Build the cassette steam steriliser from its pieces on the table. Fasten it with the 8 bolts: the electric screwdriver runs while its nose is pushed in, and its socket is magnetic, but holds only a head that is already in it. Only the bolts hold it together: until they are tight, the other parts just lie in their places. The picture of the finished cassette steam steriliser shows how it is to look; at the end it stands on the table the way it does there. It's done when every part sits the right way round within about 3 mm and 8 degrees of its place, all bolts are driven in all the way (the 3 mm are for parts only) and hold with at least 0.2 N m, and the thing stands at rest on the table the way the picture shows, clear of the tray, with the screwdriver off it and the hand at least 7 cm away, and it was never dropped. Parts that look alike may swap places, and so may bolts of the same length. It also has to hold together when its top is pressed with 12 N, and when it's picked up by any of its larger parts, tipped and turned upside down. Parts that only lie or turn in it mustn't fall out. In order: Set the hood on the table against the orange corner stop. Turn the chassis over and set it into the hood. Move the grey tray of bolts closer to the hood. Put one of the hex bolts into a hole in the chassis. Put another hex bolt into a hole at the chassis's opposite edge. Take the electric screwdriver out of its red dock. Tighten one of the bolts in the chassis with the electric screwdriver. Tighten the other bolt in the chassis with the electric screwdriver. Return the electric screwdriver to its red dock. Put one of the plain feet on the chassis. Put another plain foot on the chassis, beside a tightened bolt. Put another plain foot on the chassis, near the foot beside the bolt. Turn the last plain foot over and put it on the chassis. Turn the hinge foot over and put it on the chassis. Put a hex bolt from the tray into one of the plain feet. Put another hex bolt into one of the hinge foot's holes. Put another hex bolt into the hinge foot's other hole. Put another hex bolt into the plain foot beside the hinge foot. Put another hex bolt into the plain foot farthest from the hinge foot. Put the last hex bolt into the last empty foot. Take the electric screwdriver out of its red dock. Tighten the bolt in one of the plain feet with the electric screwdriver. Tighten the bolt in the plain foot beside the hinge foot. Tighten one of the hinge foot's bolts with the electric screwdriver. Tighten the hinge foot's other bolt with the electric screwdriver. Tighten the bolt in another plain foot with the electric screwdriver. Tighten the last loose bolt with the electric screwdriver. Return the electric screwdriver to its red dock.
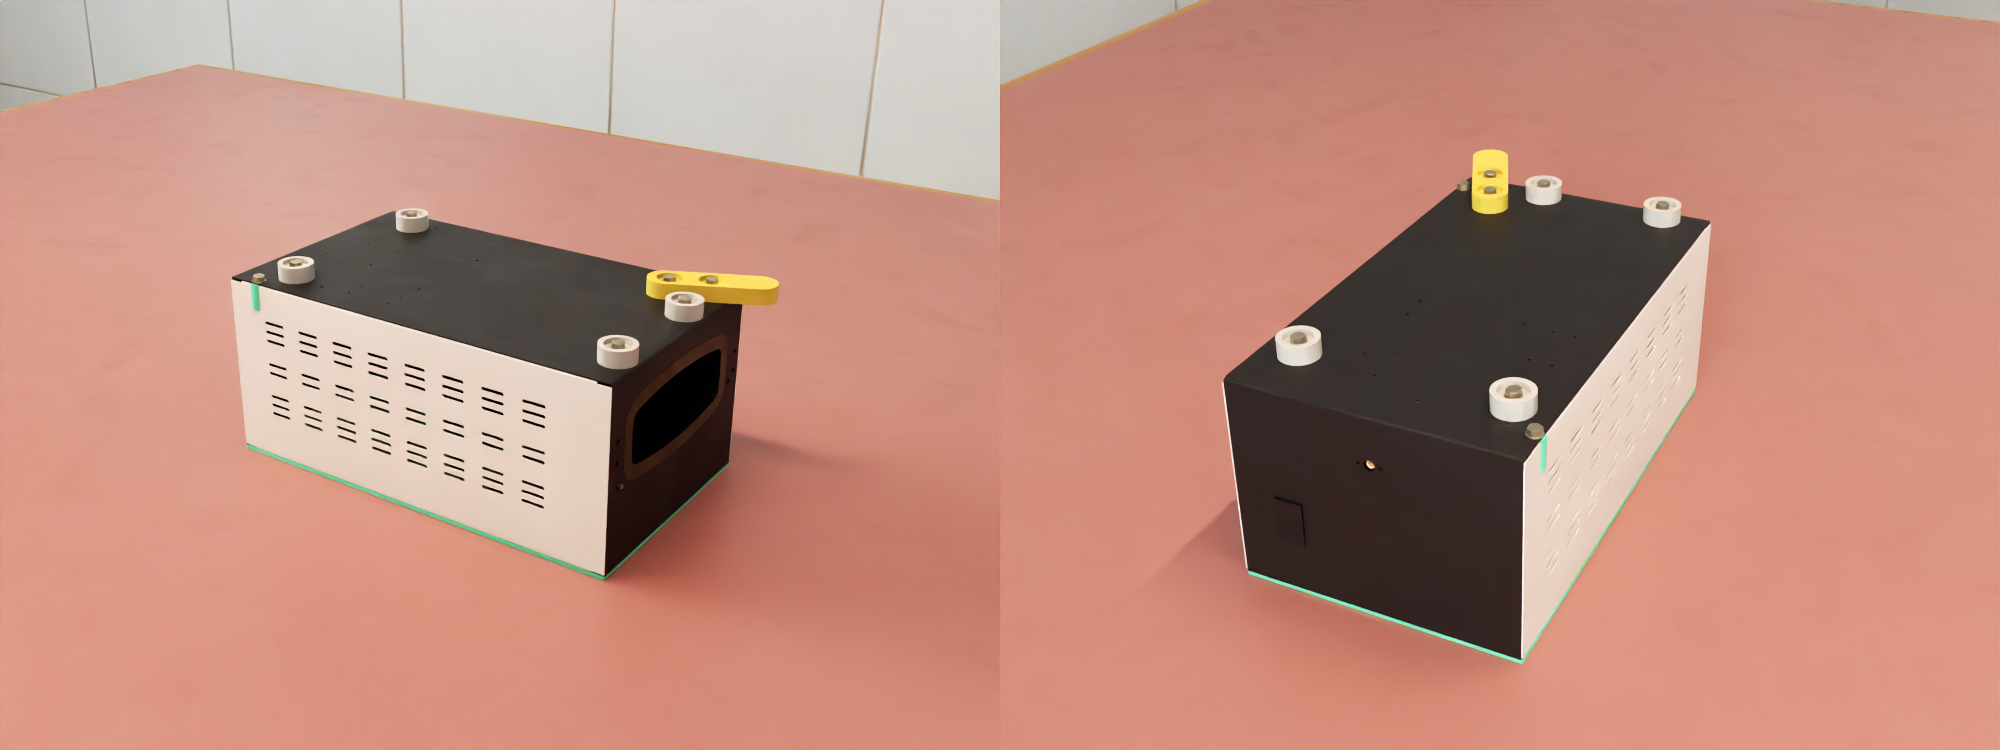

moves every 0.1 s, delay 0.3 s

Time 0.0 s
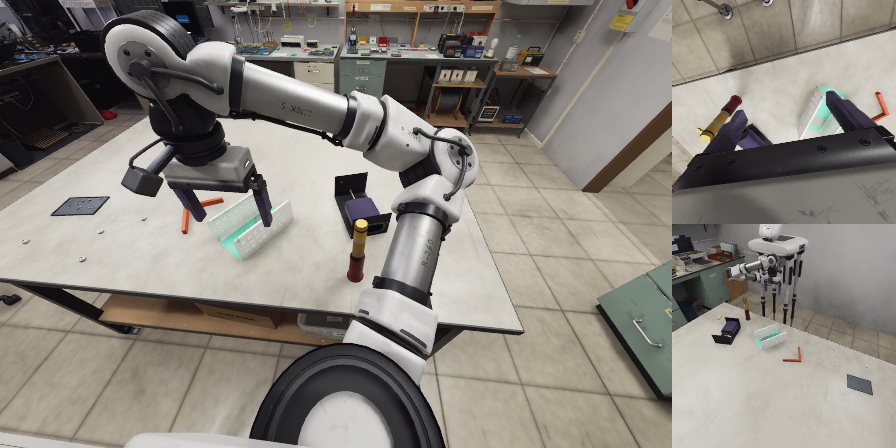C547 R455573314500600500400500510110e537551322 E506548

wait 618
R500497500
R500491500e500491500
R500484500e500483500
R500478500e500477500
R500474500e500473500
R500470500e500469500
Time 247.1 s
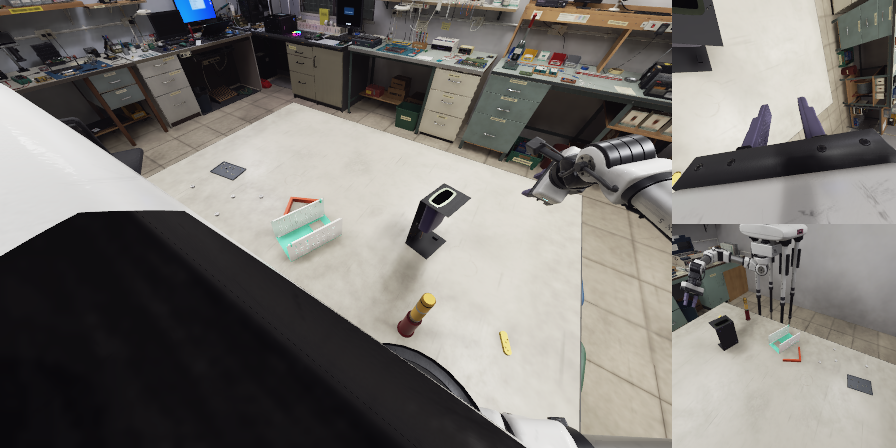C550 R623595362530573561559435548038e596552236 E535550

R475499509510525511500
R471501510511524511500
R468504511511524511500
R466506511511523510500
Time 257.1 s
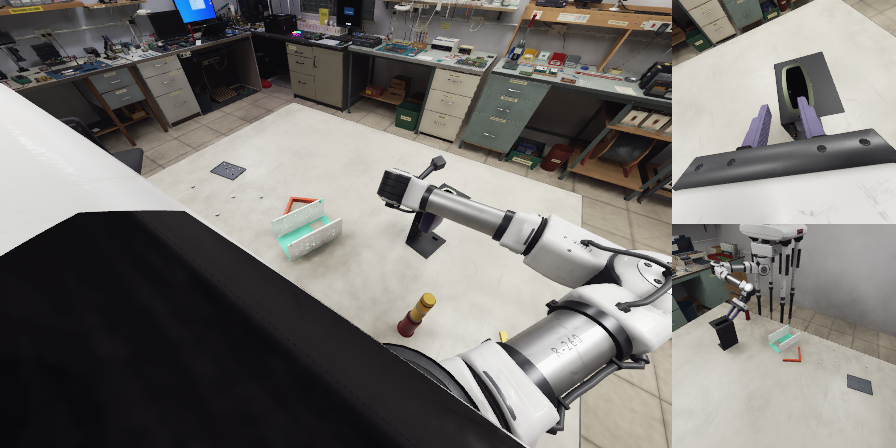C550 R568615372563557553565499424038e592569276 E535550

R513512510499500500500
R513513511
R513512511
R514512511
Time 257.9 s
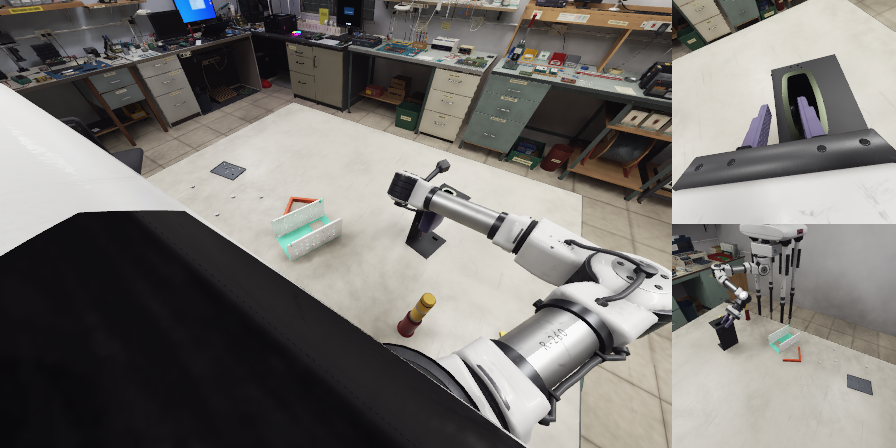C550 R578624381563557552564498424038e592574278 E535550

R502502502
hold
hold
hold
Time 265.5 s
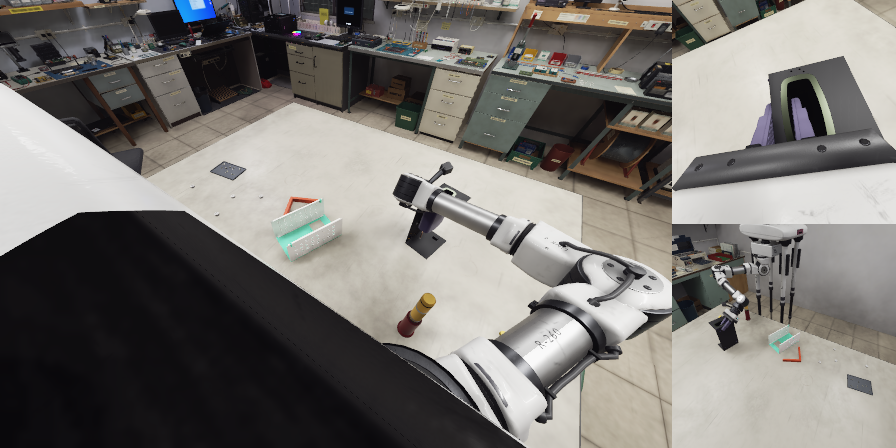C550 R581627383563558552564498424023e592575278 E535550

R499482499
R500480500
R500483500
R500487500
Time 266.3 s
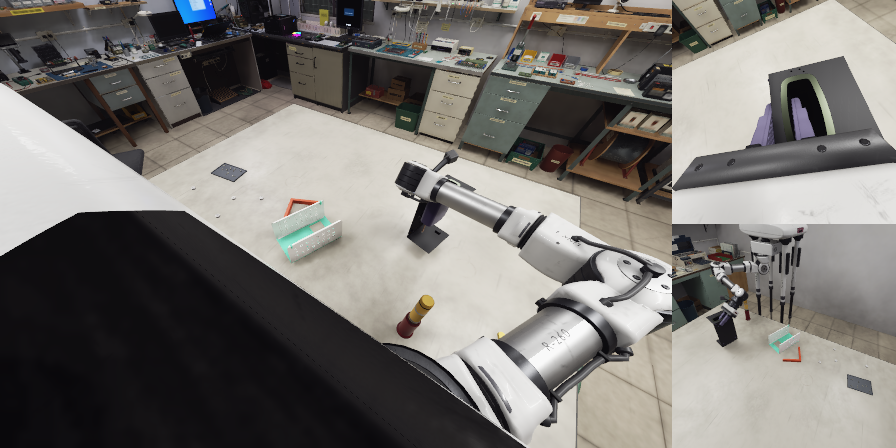C550 R580618383563557552565498424023e592571277 E535550

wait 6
B500503500
B500507500
B500512500
B500516500
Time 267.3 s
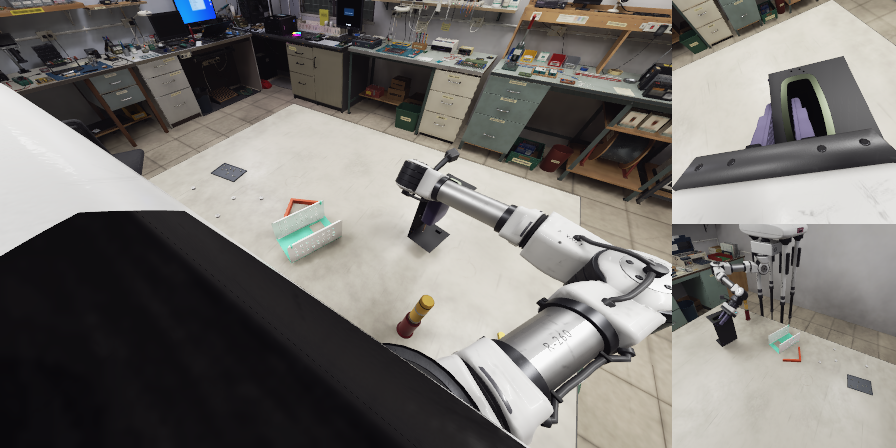C550 R581617383563557552565498424023e592571277 E535550

B500520500
B500523500
B500526500
B500530500
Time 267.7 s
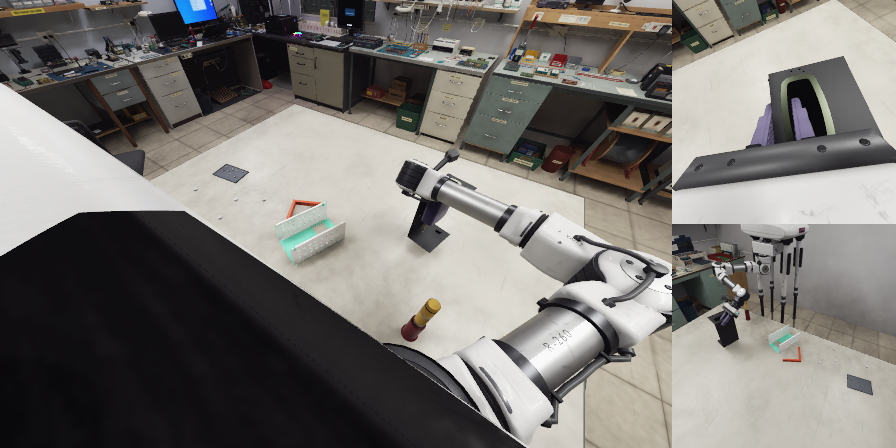C550 R581617383563557552565498424023e591571278 E535550

B500533500
B500536500
B500538500
B500540500
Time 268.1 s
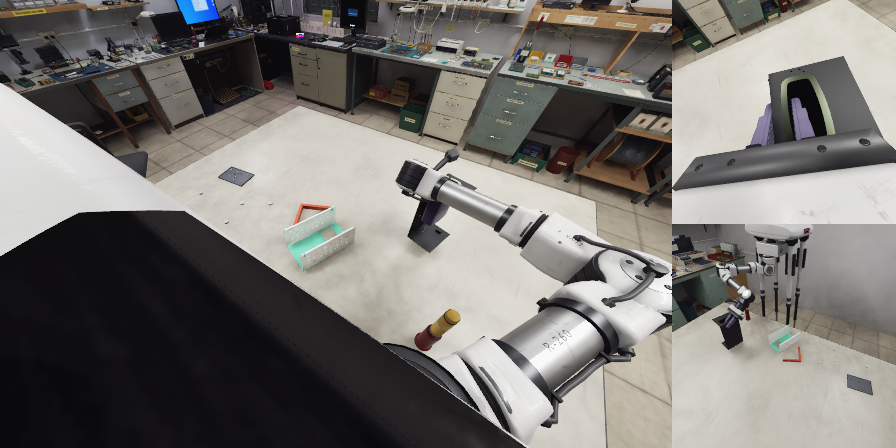C550 R580617383563557552565498424023e590571278 E535550

B500541500
B500543500
B500544500
B500545500
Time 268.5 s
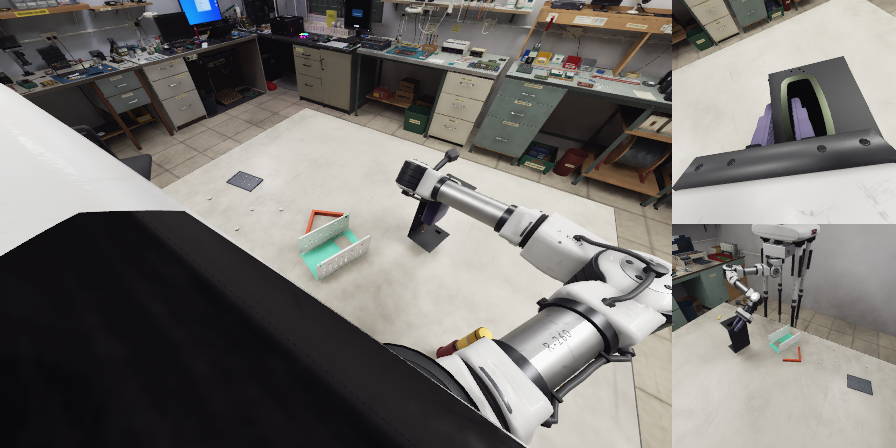C550 R581617383563557552565498424023e592571277 E535550

B500545500
B500544500
B500543501
B500542501
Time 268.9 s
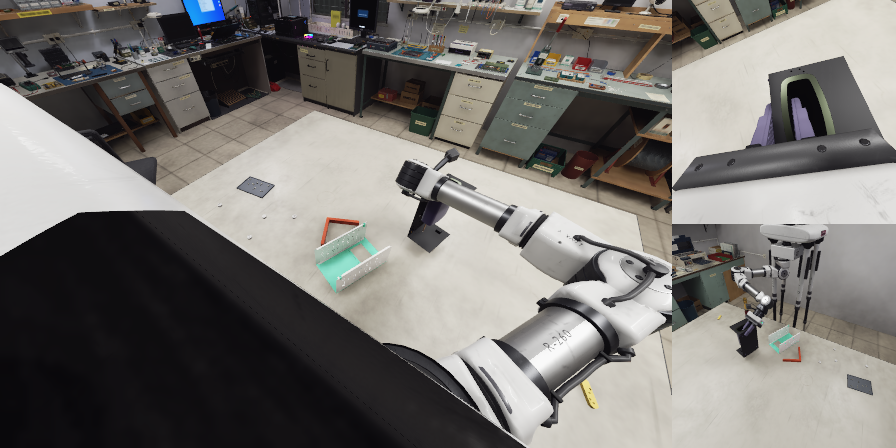C550 R581617383563557552565498424023e590571278 E535550

B500541500
B500539500
B500537500
B500534500
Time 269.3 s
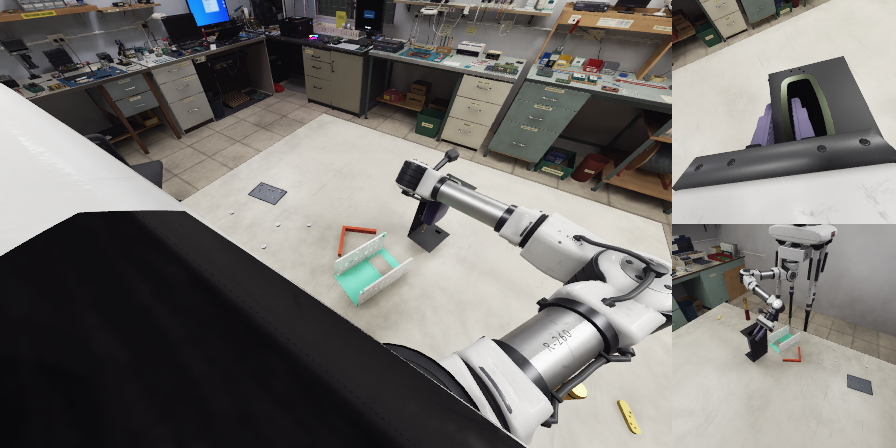C550 R581617383563557552565498424023e590571278 E535550

B500532500
B500529500
B500525500
B500521500
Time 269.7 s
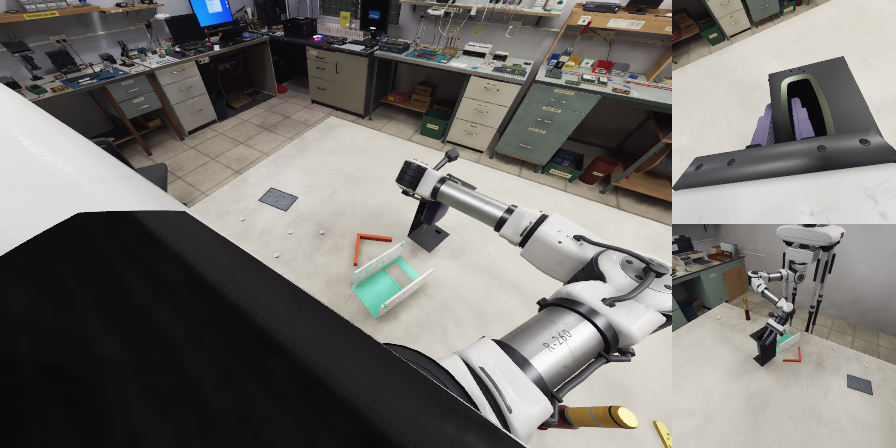C550 R581617383563557552564498424023e591571278 E535550

B500517500
B500513500
B500509500
B500505500
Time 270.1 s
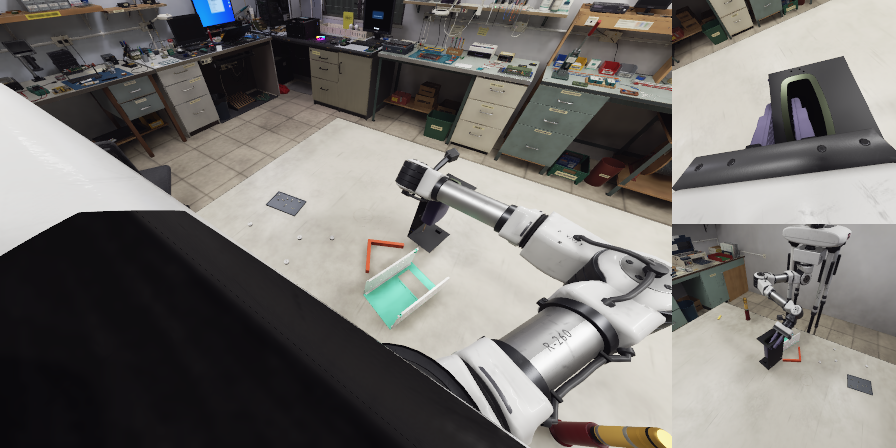C550 R581617383563557552564498424023e591571277 E535550

hold
hold
hold
hold
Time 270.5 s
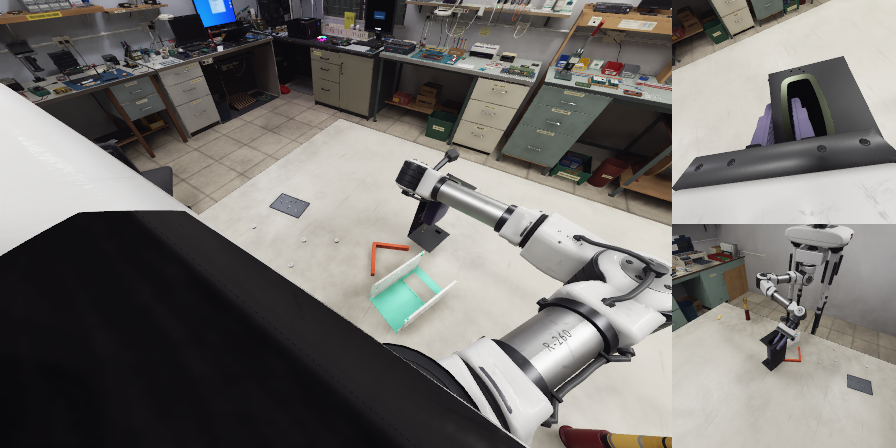C550 R581617383563557552564498424023e592571277 E535550

hold
hold
hold
hold
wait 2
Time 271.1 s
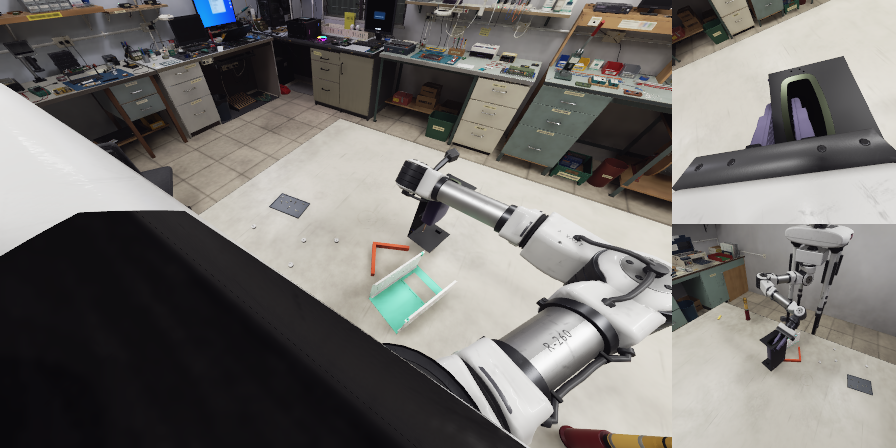C550 R581617383563557552565498424023e592571277 E535550

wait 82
R499497499
R499493499
R499486498
R500475496
R500465495
R499457494
R499453493
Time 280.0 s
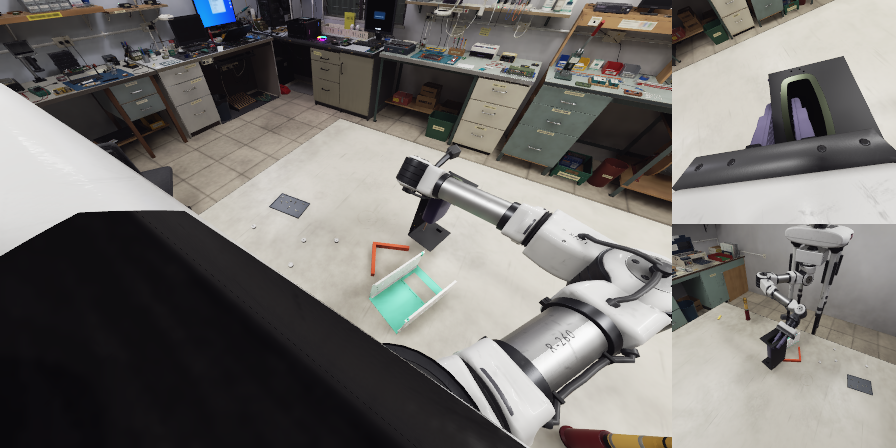C550 R580612382563557552564498424023e592568276 E535550

R499452490500499501500
R499454488500497504500
R498457487501494508500
R497461485501492513500
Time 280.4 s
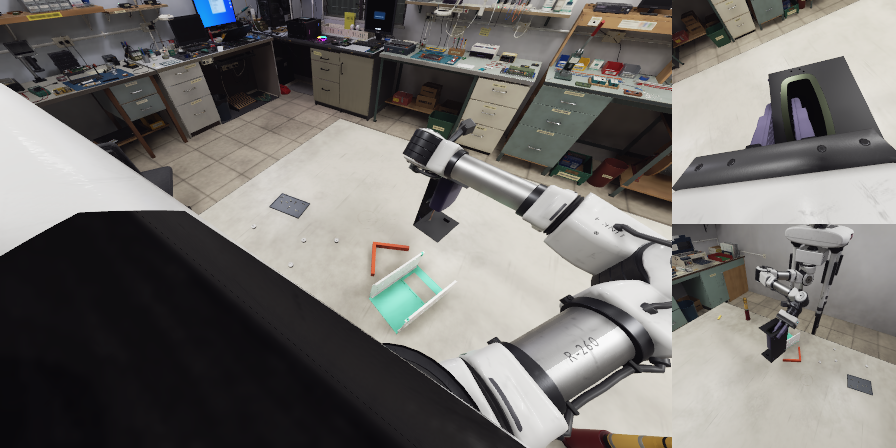C550 R580593379563558552565498424023e592559272 E535550

R496465483501490517500
R496469480502488519500
R495476475502487520500
R495486471502487520500
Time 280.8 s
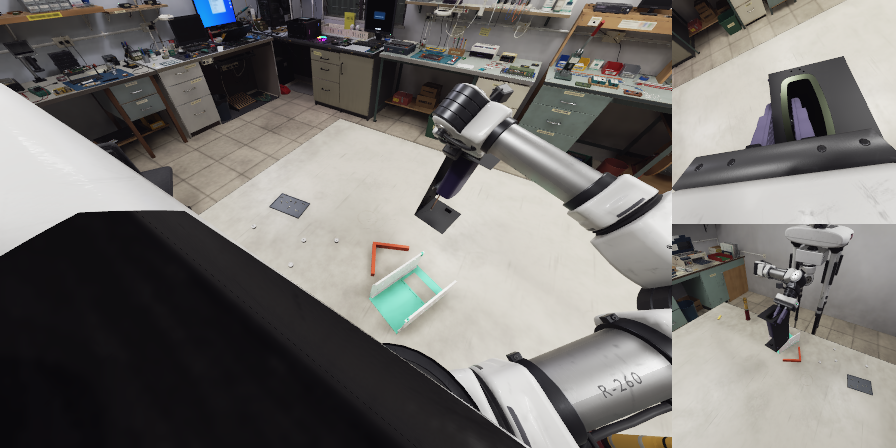C550 R579577373544568558572512432023e595557261 E535550

R495499470502487520500
R494511470502487521500
R494522473502487521500
R494529477502487521500
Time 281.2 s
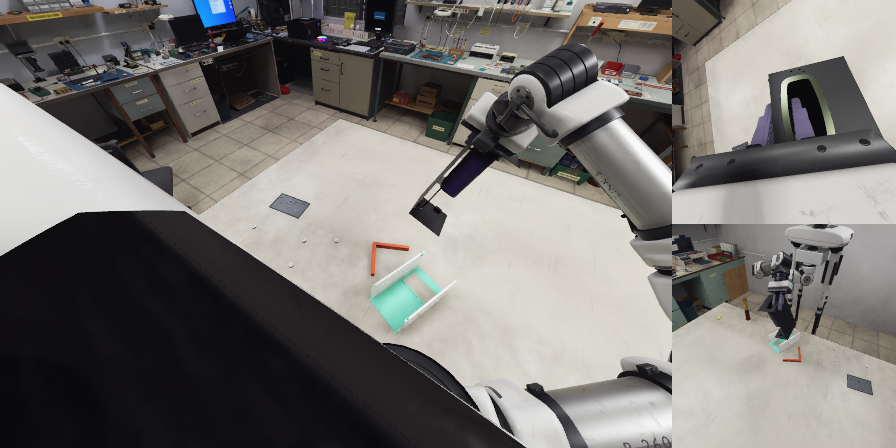C550 R577571361511574566577536447023e599568247 E535550

R494533481501487522500
R493535483501487522500
R494536485501488521500
R494537487501488521500
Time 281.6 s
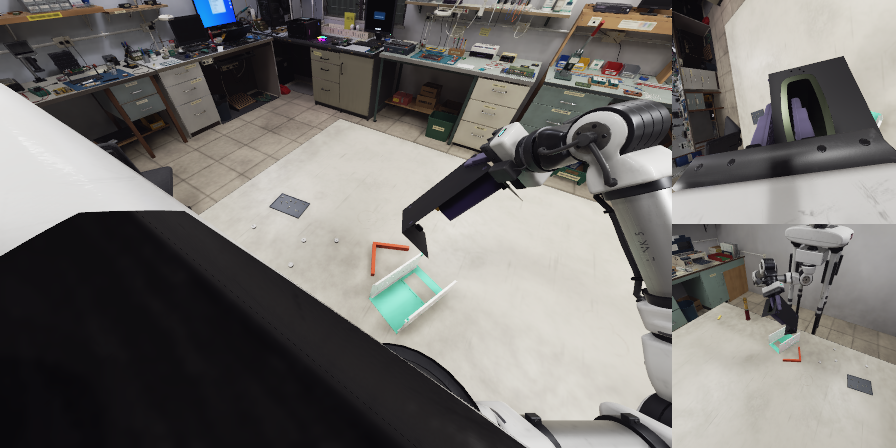C550 R574582351476571566571560462023e598590237 E535550

R494537488501487522500
R494536489501487522500
R495536490501487521500
R496536491501488521500
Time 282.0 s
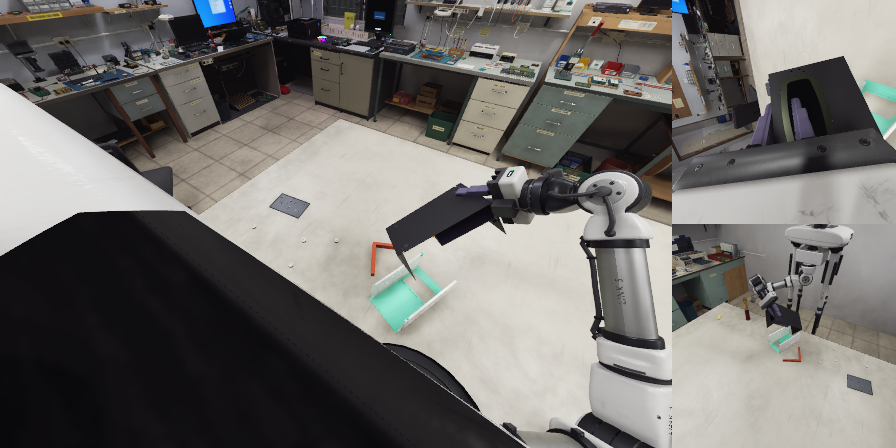C550 R572598345443557560554580476023e592612234 E535550

R496536492501488521500
R496534493501488521500
R497530494501489519500
R497526495500490516500
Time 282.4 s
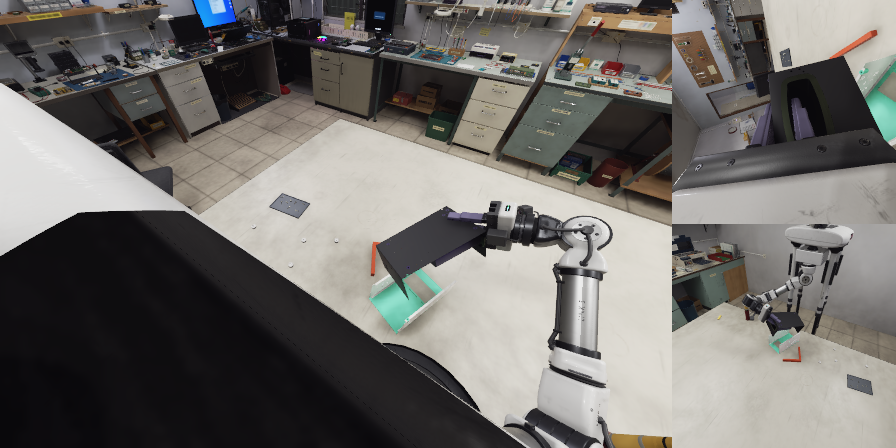C550 R570614341419534548531594486023e584628236 E535550

R498518496500493511500
R499510498500496507500
R500504499
hold
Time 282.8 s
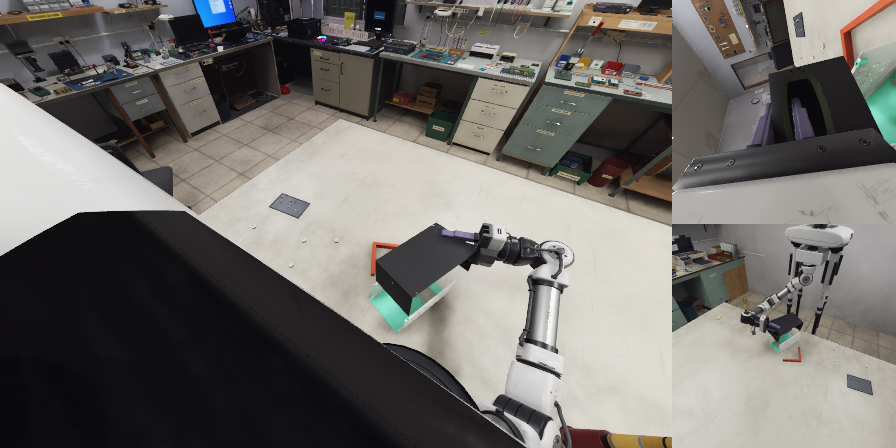C550 R569626339407513535510599490023e579635241 E535550

R500499499499500501500
hold
R500498500499500502500
hold
hold
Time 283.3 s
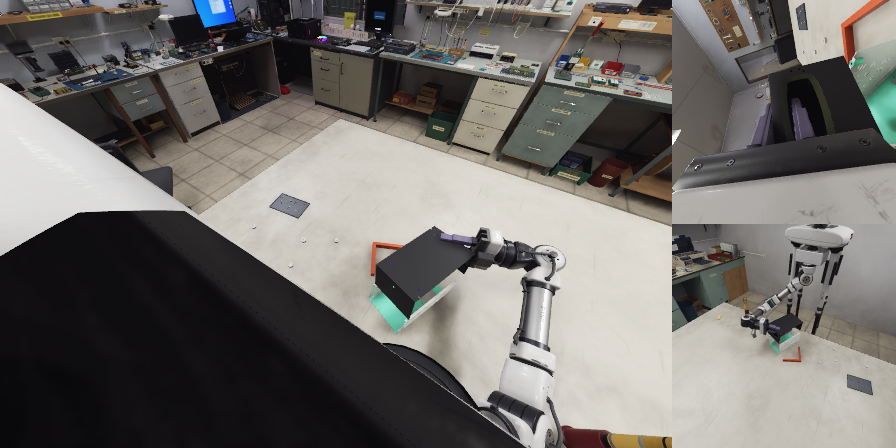C550 R569627338407511534508599491023e578635242 E535550

hold
hold
R500499500499500501500
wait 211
R500499499
R500501499
R500502500499500502500
R500503500
R500504500
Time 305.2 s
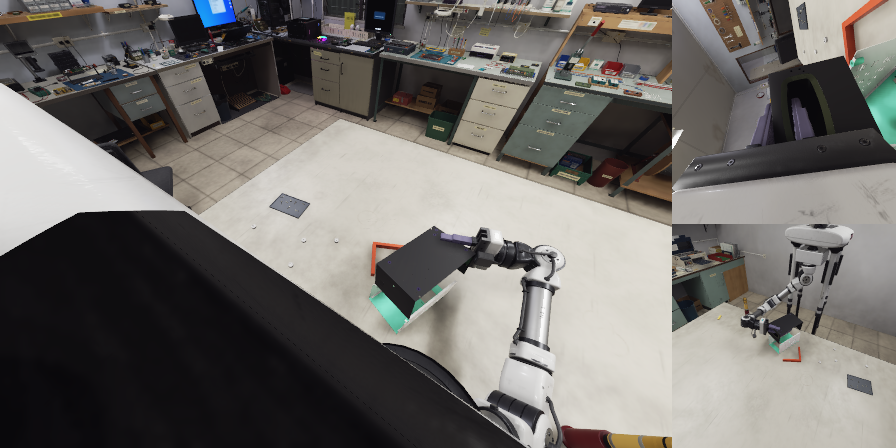C550 R569627338406510534507599490023e578635242 E535550

R500504500
R500504500499500502500
R500504499
R500504499
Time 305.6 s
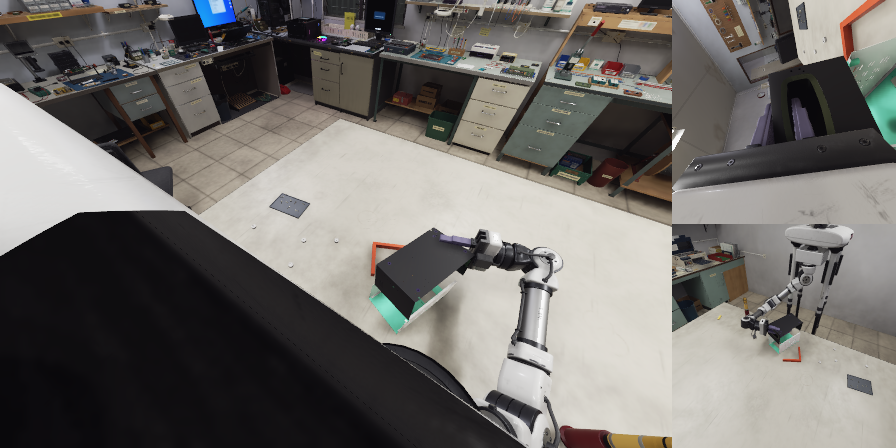C550 R569630338406509534506599490023e578636242 E535550

R500504500
R500504500
R500503500500501501500
R500501499501502502500
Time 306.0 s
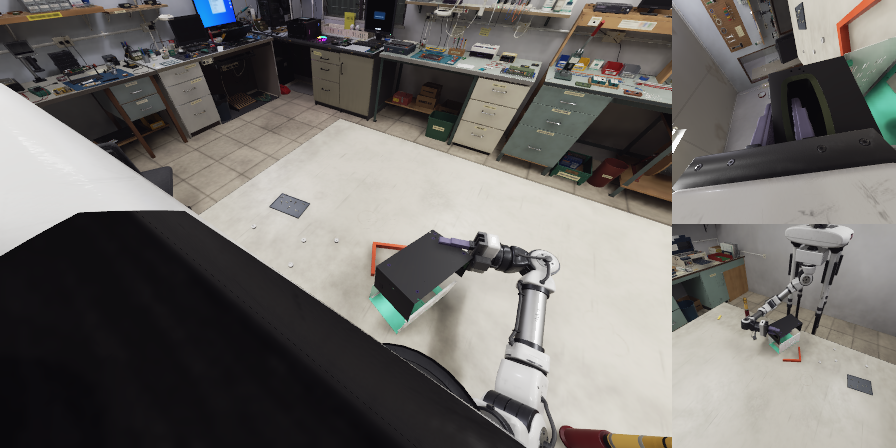C550 R569632338406509534505599490023e577637242 E535550

R501500498502502503500
R501501498502501503500
R502502498502501503500
R502501498503501503500
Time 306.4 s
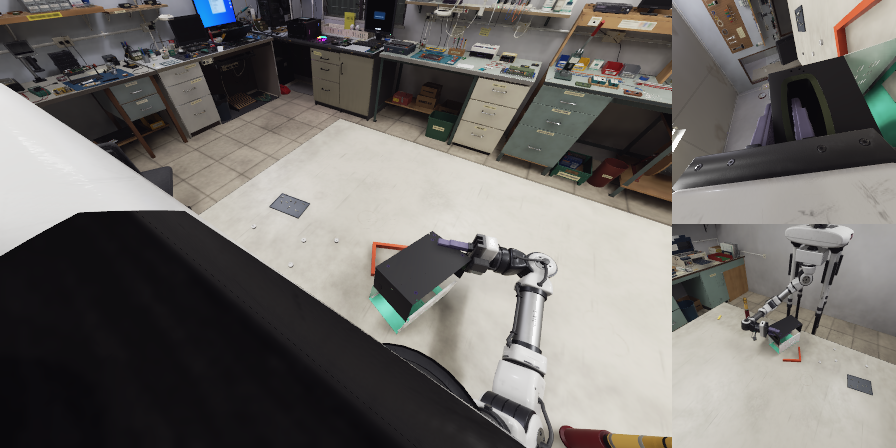C550 R569633338407507536504600491023e575638241 E535550

R502501498503501503500
R501502498503500503500
R501503498502500503500
R501504499501500503500
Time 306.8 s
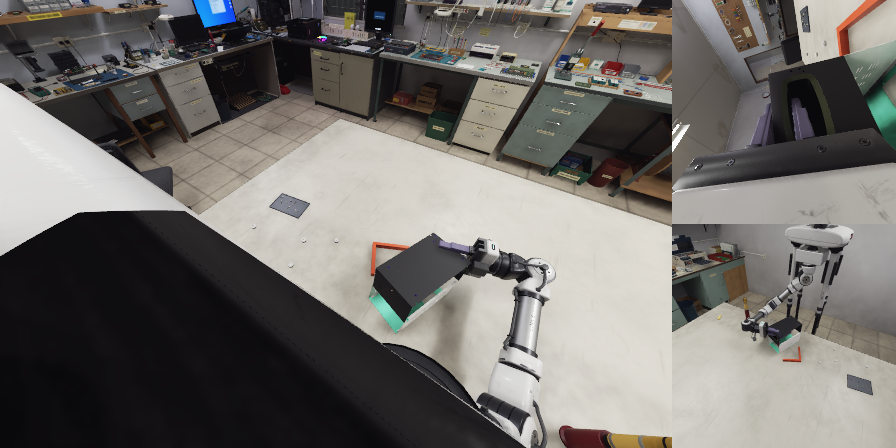C550 R570634337407503537501600496023e574640241 E535550

R500504499
R500504499500500501500
R500504500
R500504500
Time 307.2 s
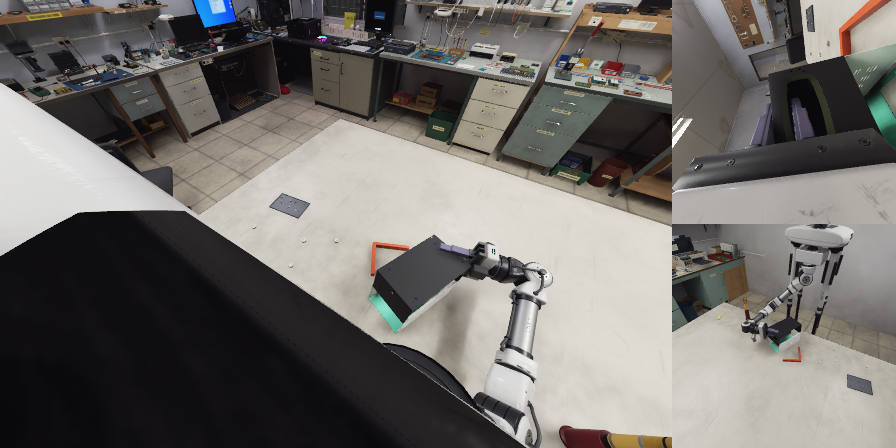C550 R571636337407499536498600499023e573641242 E535550

R499504500
R499503500
R500502500
R500501500
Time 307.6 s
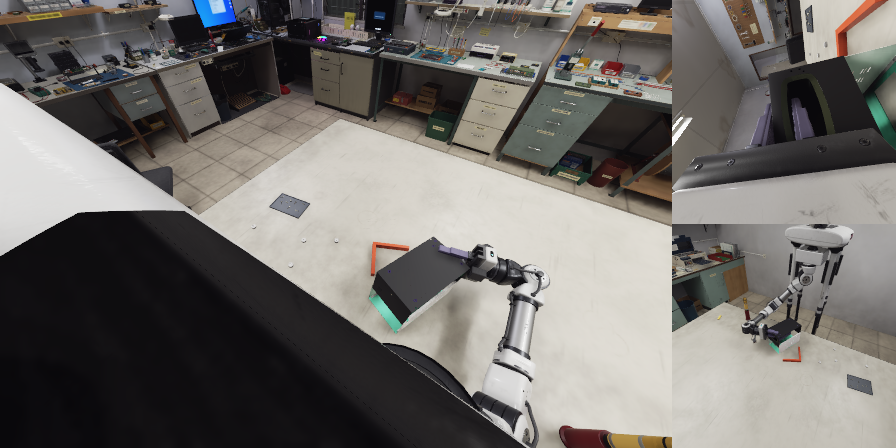C550 R571639337407499536499600500023e572642242 E535550

hold
hold
hold
hold
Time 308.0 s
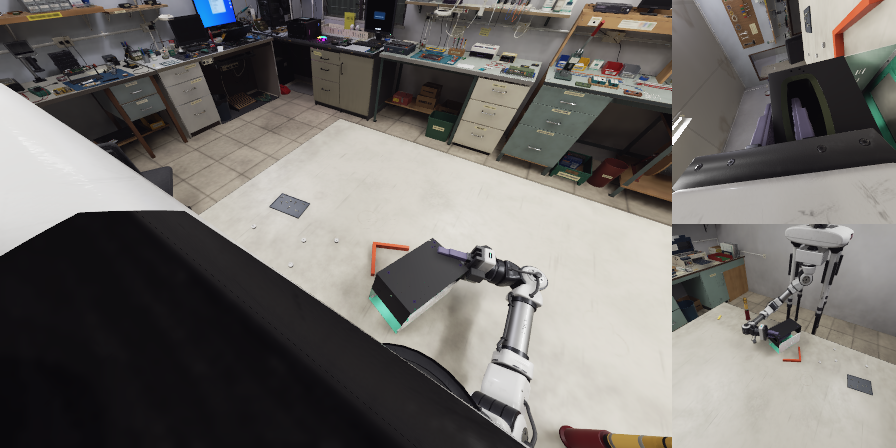C550 R571640337407499536499600500023e572642242 E535550

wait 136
R500500500
R500502500
R500503499
R499504499
R499504500
R499504500
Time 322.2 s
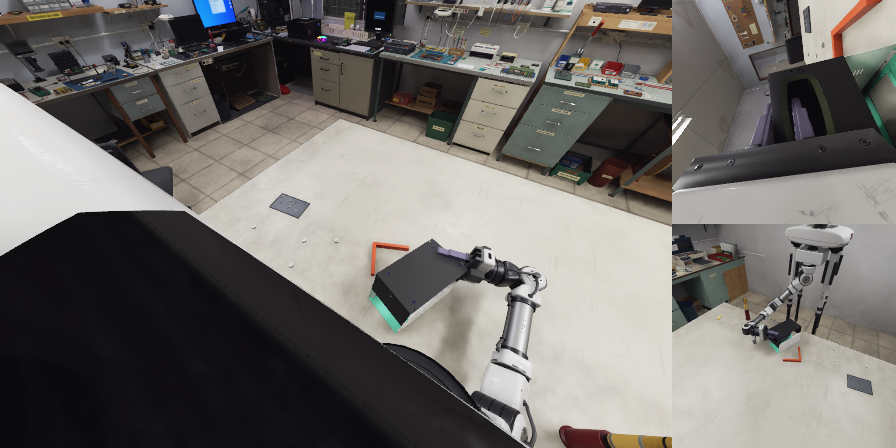C550 R571641336407499536499600500023e572642242 E535550

R500504500
R500504500
R500503500
R500504500
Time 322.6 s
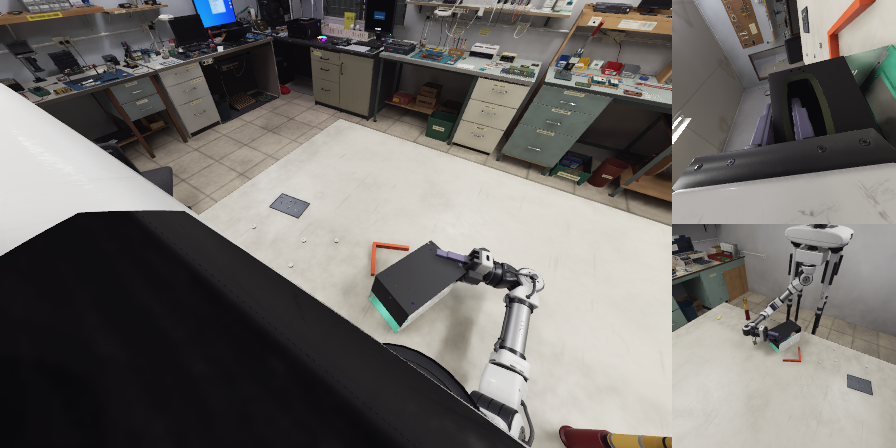C550 R571643336407499536499600500023e571642242 E535550

R500504500
R499504499
R499504499
R500504500
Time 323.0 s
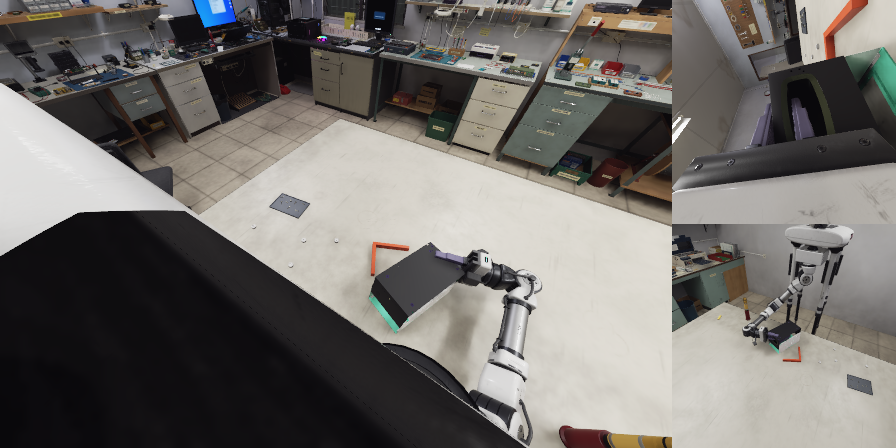C550 R571646337407499536499600500023e571643243 E535550

R500504500
R500504500
R500504500
R500504500
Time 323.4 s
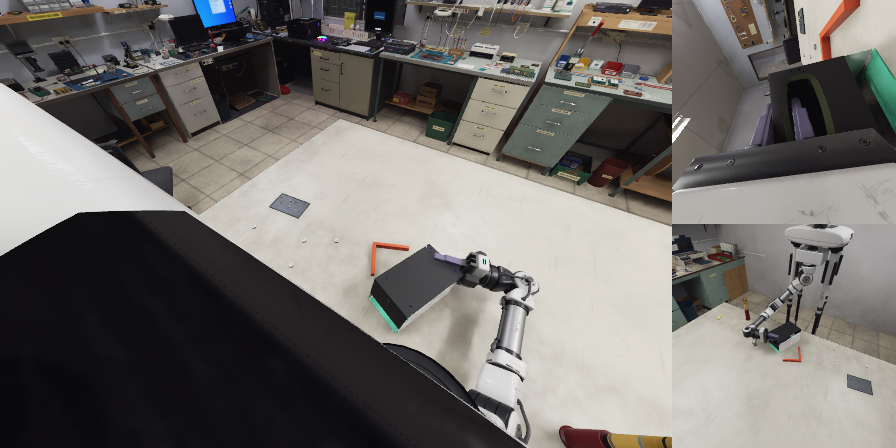C550 R570648336407499536499600500023e571643243 E535550

R499504500
R499504500
R500504500
R500504500499500501500
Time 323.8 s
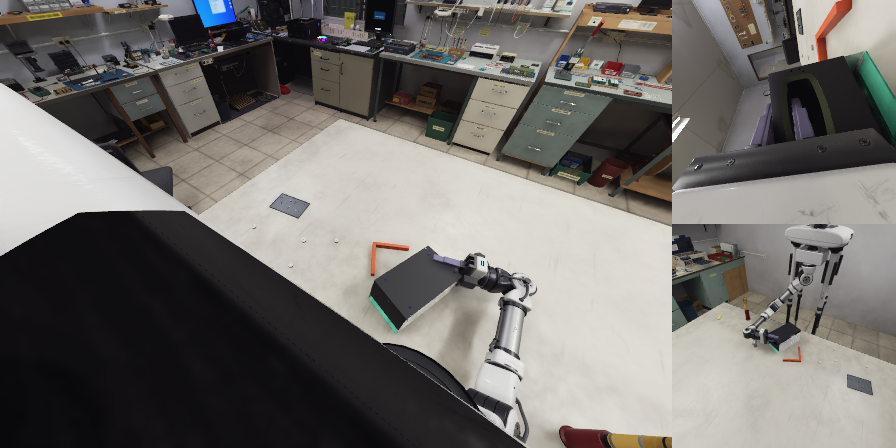C550 R570650336407499536499600500023e570643243 E535550

R500504501
R500504501
R500504500
R499503500
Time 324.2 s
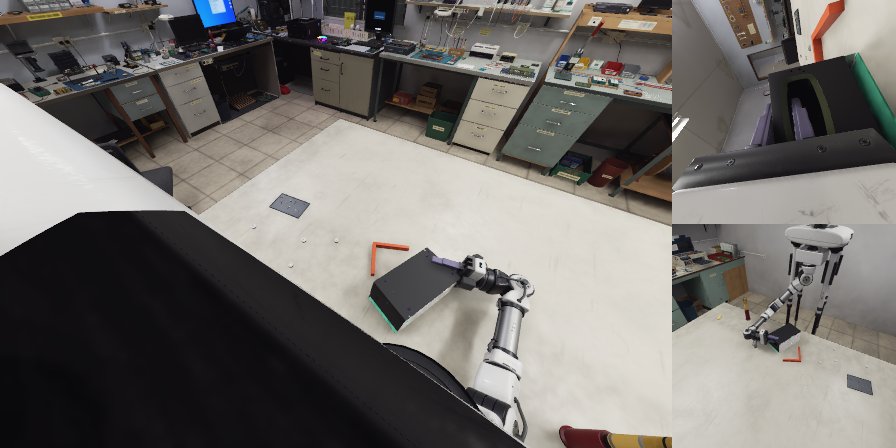C550 R570653337407499536499600499023e570644244 E535550

R499502500
R500502500
R500502500
R500501500
